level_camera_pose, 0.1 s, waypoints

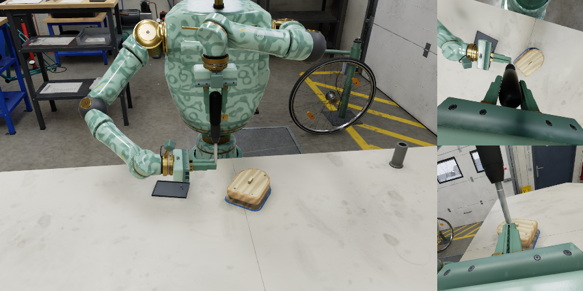R -17 637 906, 99 8 11, 11 0 -99, 2. L -7 441 905, 0 100 0, 99 0 11, 35. Camera 756, 0 53 85, 100 0 0
R496659477599508511511500401002 L498610476500600500599500511035

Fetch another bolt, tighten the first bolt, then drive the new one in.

R496658477599508511510502401003 L498611476499600500599501511025
